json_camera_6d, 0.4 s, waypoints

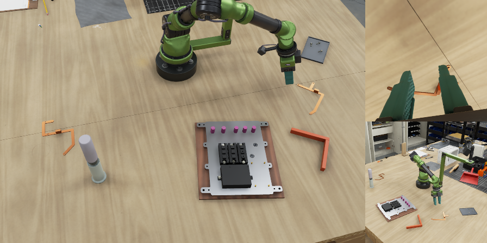R 402 -168 1330, 29 62 73, 15 -78 60, 36. Camera 1033, 0 -61 -79
{"arm": {"position": [0.402, -0.168, 1.330], "rotation": [-0.946, 0.069, 0.317, 0.145, -0.783, 0.605], "gripper": 0.036}}

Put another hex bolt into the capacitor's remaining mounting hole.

{"arm": {"position": [0.482, -0.246, 1.398], "rotation": [-0.934, 0.057, 0.352, 0.179, -0.779, 0.601], "gripper": 0.036}}
